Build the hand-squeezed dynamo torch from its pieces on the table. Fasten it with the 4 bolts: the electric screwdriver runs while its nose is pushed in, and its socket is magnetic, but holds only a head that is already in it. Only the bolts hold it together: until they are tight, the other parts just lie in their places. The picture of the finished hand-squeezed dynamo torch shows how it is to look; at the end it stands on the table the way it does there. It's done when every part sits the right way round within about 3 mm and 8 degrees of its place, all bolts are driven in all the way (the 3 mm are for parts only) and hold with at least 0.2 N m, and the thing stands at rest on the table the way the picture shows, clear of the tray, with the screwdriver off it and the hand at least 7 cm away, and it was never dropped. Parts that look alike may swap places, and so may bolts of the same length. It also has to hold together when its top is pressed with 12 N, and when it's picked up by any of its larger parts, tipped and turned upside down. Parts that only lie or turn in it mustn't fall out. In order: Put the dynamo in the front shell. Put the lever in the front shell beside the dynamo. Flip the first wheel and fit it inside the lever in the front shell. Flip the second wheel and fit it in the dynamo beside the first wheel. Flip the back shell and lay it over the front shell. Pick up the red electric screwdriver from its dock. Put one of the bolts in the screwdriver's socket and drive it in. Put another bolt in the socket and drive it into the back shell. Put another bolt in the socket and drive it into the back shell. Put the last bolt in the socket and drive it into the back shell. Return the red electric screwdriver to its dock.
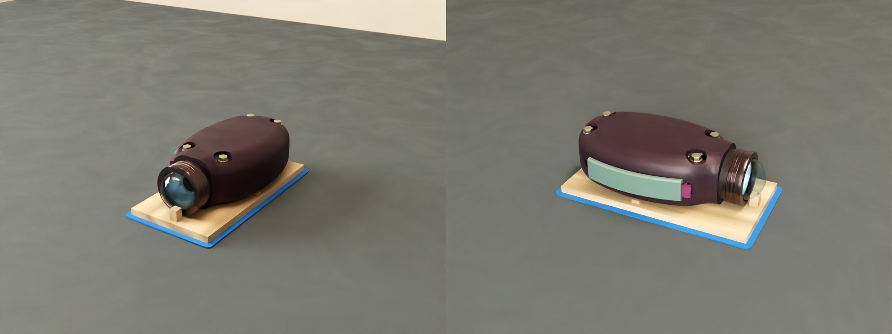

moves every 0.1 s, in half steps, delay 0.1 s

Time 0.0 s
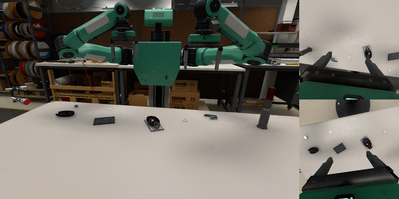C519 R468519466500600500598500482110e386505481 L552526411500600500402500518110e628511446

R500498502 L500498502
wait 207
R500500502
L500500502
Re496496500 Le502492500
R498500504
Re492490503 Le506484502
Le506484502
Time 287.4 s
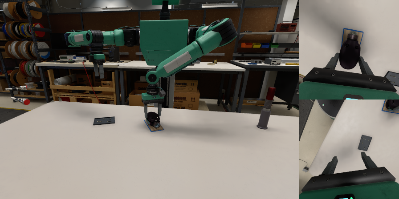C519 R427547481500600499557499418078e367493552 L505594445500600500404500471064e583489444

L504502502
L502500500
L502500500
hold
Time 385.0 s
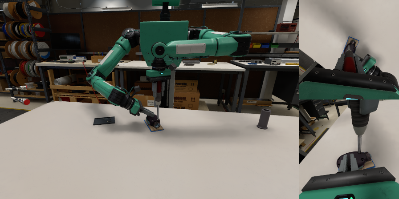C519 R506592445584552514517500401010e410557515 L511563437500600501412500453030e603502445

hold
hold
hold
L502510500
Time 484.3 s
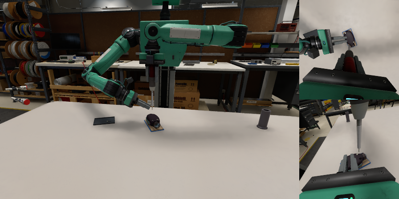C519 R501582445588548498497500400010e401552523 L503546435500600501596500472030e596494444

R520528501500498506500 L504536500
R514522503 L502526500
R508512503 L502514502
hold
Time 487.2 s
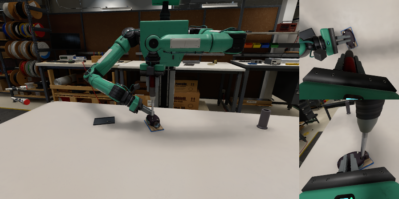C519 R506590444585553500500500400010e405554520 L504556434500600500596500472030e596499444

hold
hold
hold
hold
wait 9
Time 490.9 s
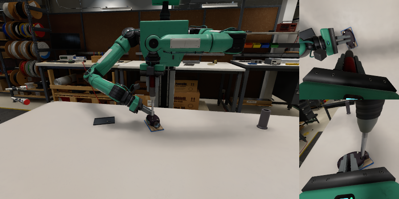C519 R506590444585553500500500400010e405554520 L504556434500600500596500472030e596499444

hold
hold
hold
hold
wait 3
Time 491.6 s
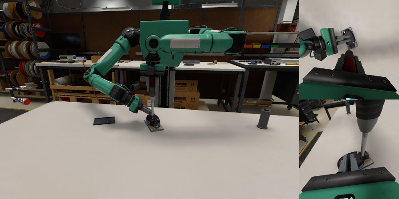C519 R506590444585553500500500400010e405554520 L504556434500600500596500472030e596499444

hold
hold
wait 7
R502502502
hold
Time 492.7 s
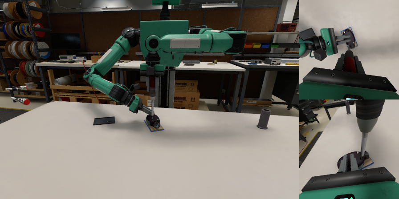C519 R506590444585553500500500400010e405554520 L504556434500600500596500472030e596499444

R500502502
hold
hold
hold
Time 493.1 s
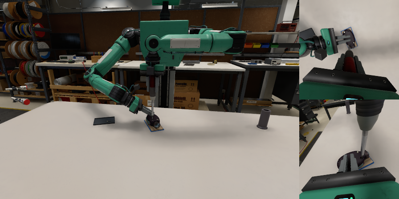C519 R505591444585553500500500400010e405554520 L504556434500600500596500472030e596499444

R502498502
R502500502
R502502502 L502498502
R502502502 L502502502
R502502502 L504506502
R500502502 L504506502
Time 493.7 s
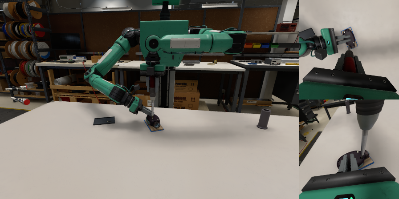C519 R506592444585553500500500400010e405555520 L504556434500600500596500472030e596499444

R500502502 L502504502
L502502502
R502502502
R502504502
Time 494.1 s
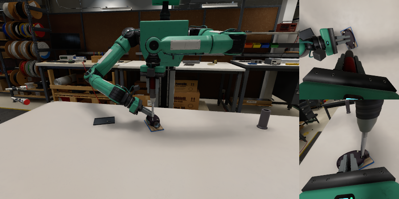C519 R505592444585553500500500400010e405555520 L504558434500600500596500472030e597500444

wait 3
L502498502
hold
hold
L500498500
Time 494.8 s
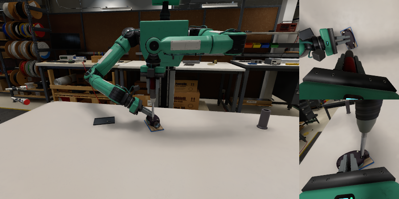C519 R506592444585553500500500400010e405555520 L504558434500600500596500472030e597500445

hold
L502498502
L502496502
hold
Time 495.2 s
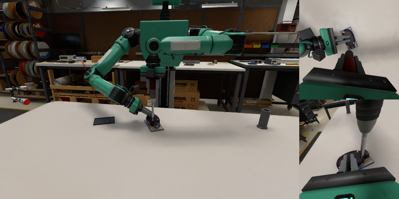C519 R506592444585553500500500400010e405555520 L504558434500600500596500472030e597500445

hold
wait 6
L502498500
L502500500
L502500502
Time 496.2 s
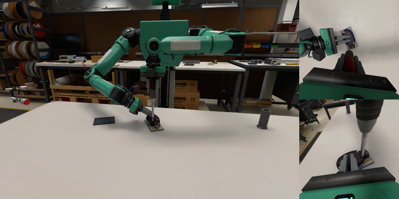C519 R506592444585553500500500400010e405555520 L504558434500600500596500472030e597500445

L500500504
hold
L498498504
hold
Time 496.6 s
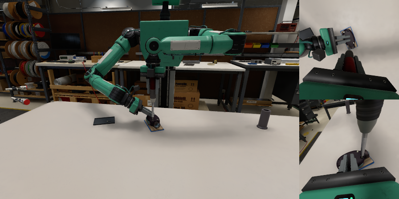C519 R506592444585553500500500400010e405555520 L504558434500600500596500472030e596500445

L498498500
hold
L502498498
hold
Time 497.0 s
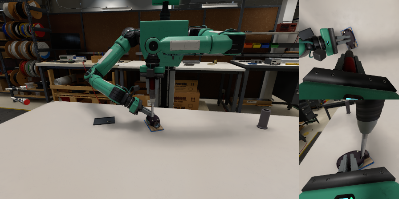C519 R506592444585553500500500400010e405555520 L504558434500600500596500472030e596500444

L504498500
hold
hold
L502498504
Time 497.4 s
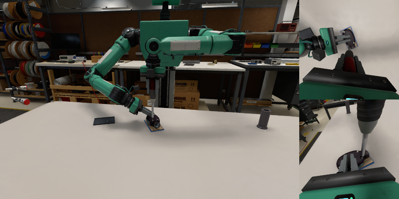C519 R506592444585552500500500400010e405555520 L504559433500600500596500472030e596500445

hold
L500498502
hold
hold
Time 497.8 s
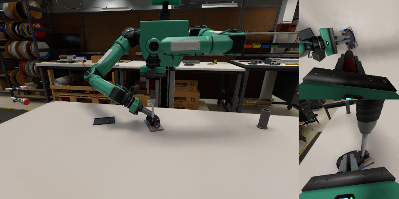C519 R506592444585553500500500400010e405555520 L504559434500600500596500472030e596500445

hold
Le498520502
hold
L502500502
